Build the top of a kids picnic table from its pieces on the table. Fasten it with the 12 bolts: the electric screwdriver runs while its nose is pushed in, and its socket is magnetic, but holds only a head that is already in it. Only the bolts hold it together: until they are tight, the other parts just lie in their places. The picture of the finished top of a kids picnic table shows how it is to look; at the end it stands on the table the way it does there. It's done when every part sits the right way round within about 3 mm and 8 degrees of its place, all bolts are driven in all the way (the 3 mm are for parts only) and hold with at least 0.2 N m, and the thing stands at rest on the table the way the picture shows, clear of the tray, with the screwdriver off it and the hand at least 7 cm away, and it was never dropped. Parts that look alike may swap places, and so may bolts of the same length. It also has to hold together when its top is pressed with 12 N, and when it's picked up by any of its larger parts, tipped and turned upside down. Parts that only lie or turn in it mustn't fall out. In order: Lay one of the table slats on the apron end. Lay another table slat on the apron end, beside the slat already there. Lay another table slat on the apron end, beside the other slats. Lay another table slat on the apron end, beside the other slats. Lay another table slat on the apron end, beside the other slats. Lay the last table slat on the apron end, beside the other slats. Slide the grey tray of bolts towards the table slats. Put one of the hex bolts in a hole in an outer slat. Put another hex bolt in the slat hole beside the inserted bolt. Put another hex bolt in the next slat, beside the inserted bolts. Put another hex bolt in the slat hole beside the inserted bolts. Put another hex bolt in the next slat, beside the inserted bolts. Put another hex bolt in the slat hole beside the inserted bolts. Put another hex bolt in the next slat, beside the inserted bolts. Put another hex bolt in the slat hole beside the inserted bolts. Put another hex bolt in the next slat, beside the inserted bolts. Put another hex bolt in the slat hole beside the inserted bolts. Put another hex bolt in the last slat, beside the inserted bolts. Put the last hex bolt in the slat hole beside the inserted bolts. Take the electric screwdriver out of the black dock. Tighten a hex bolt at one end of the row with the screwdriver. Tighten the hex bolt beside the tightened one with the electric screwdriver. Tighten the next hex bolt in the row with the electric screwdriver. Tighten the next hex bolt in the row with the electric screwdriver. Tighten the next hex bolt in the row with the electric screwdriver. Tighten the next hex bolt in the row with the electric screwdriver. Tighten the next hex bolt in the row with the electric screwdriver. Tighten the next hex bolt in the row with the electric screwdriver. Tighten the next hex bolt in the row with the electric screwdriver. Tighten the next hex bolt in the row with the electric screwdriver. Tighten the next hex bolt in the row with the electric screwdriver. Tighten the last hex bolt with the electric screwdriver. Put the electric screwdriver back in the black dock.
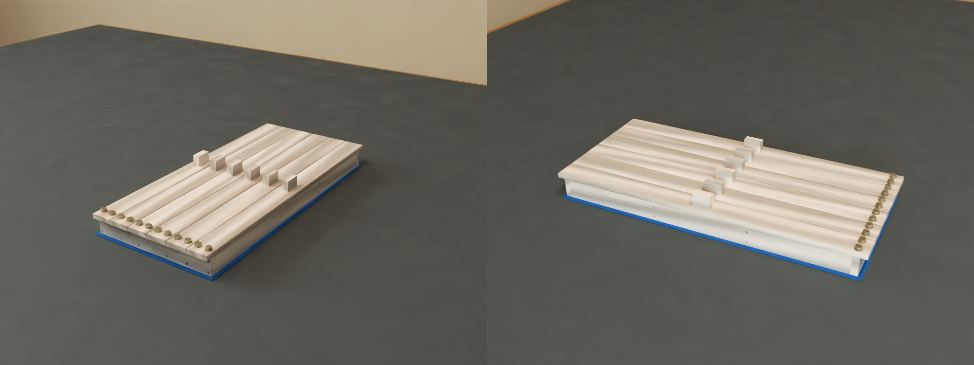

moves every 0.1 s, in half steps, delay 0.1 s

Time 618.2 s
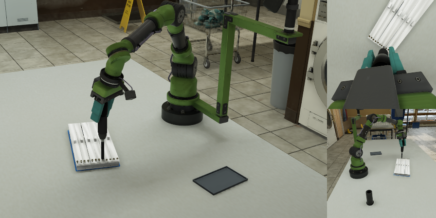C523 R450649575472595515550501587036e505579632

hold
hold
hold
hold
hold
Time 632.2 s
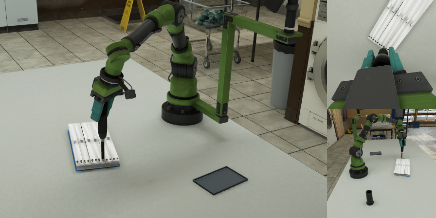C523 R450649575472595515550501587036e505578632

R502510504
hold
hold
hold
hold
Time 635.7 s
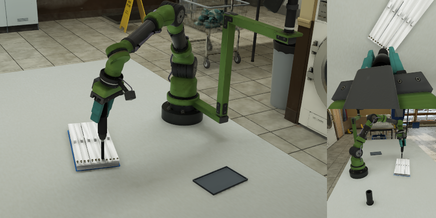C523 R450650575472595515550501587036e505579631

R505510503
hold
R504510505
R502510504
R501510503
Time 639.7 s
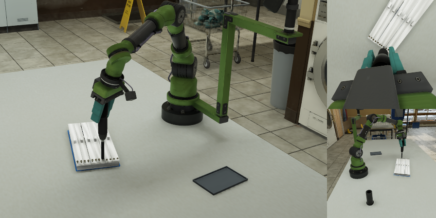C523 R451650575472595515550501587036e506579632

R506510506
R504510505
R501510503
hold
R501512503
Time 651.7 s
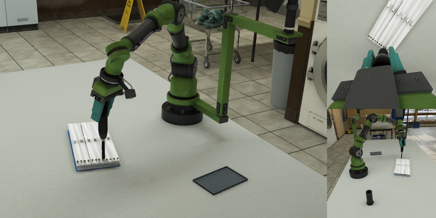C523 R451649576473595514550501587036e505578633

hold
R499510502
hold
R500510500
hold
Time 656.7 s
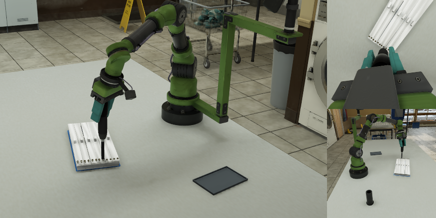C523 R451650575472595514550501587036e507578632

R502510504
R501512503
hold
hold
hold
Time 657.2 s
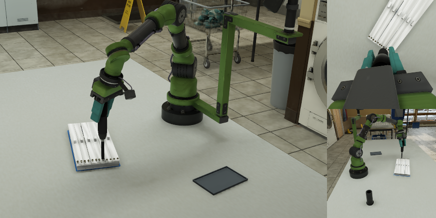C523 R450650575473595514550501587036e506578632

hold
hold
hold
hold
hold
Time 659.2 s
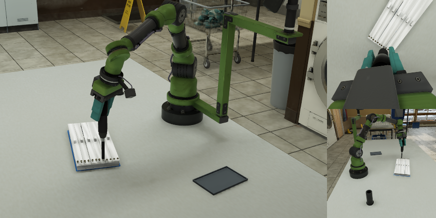C523 R451649576473595514550501587036e506578632

R491492504
R491494504
R492496502
R494498501
hold
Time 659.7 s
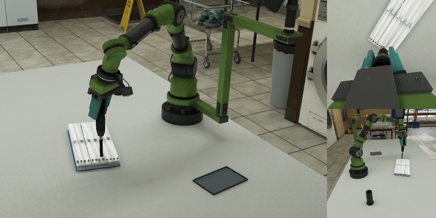C523 R448648576474595515550500587036e505579632

hold
hold
hold
hold
hold
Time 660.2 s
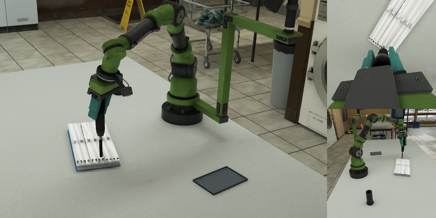C523 R448648576474595515550500587036e505579632

hold
hold
hold
hold
hold
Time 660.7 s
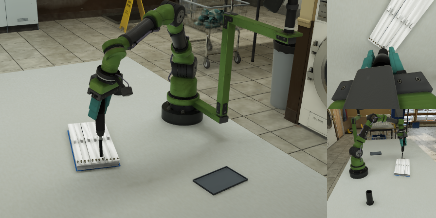C523 R448648576474595515550500587036e505579632

hold
hold
hold
hold
R501498498
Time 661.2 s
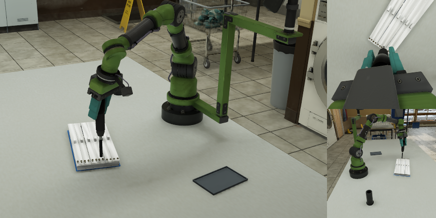C523 R448648576474595515550500587036e505579632

R503498495
R506498494
R507498493
R506498494
hold
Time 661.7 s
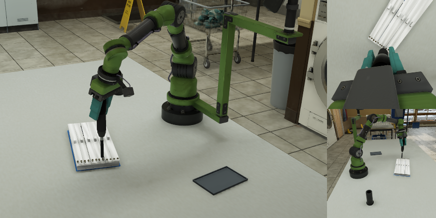C523 R450648575474595515550500587036e505579631

R500498500
hold
hold
hold
hold
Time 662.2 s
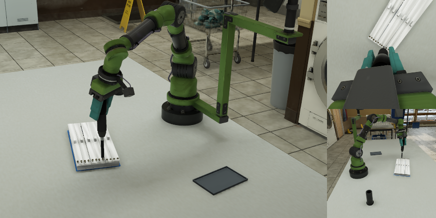C523 R450648575474595515550500587036e506579631

hold
hold
hold
hold
hold
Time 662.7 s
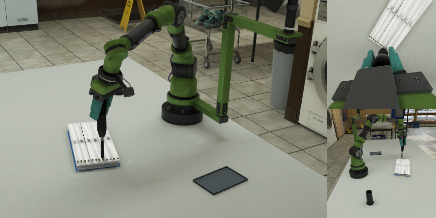C523 R450648575474595515550500587036e506579631

hold
hold
hold
hold
R500502500
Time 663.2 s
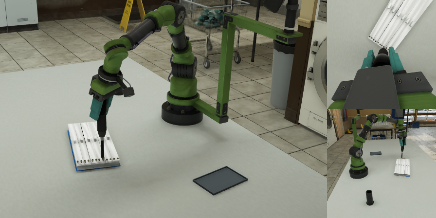C523 R450648575474595515550500587036e506579631

R500504500
R500504500
R501504498
hold
R502502501
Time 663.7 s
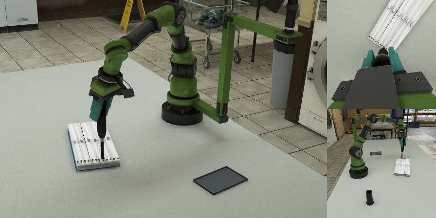C523 R450649575474595515550500587036e505579631

hold
hold
hold
hold
hold
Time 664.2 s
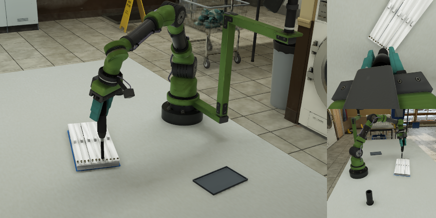C523 R450649575474595515550500587036e506579631

hold
hold
R502500501
hold
R502498501
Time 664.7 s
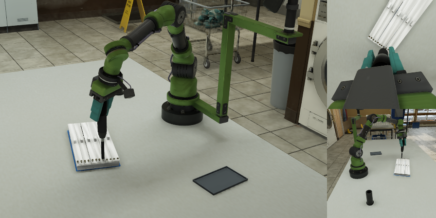C523 R450649575474595515550500587036e506579631

R503498502
R503498502
R503498502
hold
hold
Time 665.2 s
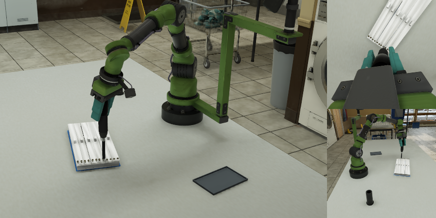C523 R451649576474595515550500587036e506578632

R498498499
R498500499
R498504499
R500506500
R501508503
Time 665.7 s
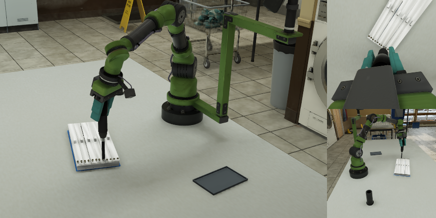C523 R451649575474595515550500587036e506579631

R501510503
R502510501
R502510501
hold
hold
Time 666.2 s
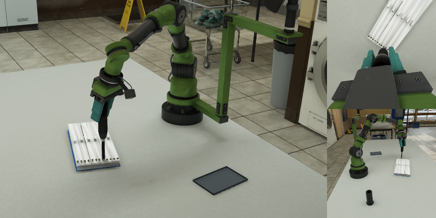C523 R451649575474595515550500587036e506578632

hold
hold
hold
hold
hold
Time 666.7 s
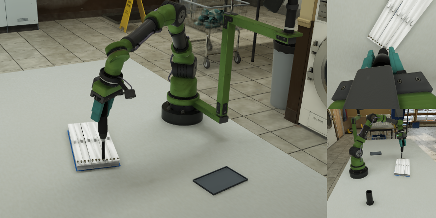C523 R451649575474595515550500587036e506578632

hold
hold
hold
hold
hold
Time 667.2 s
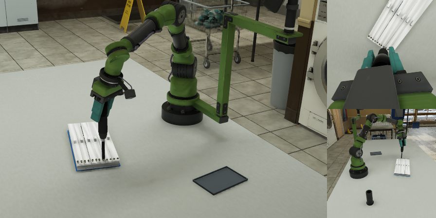C523 R451649575474595515550500587036e506578632

hold
hold
hold
hold
hold
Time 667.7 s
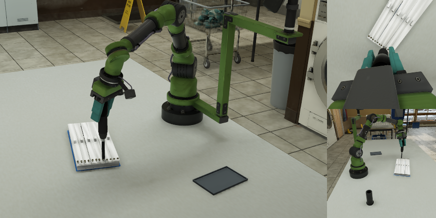C523 R451649575474595515550500587036e506578632

hold
hold
hold
R503510502
hold
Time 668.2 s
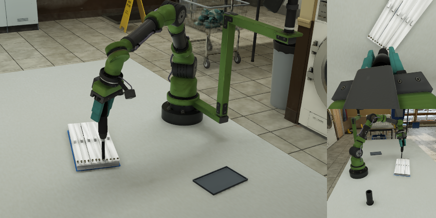C523 R451649575473595515550501587036e506578632

R502508504
hold
R500510504
hold
R498510503
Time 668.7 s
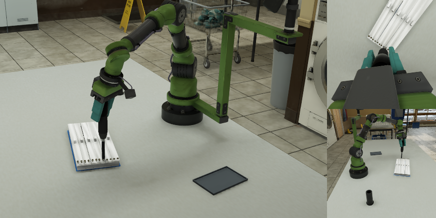C523 R451649576474595514550501587036e506578632

R499510502
hold
R500510500
hold
R501510498
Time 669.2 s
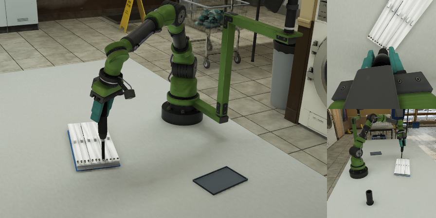C523 R450650575474595515550500587036e506579632

hold
R504510500
R505510503
hold
R505508503
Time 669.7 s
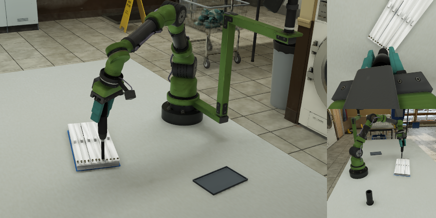C523 R450650575473595515550501587036e506578632

R505510503
R502510504
R501510503
hold
hold
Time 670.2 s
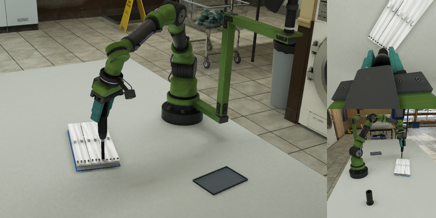C523 R450650575473595514550501587036e506578632

hold
hold
hold
hold
hold
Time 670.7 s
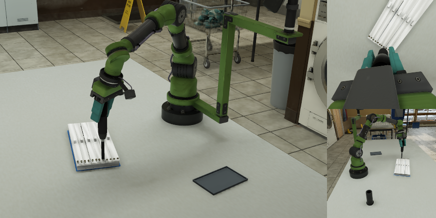C523 R450650575473595514550501587036e506578632

hold
hold
hold
hold
hold
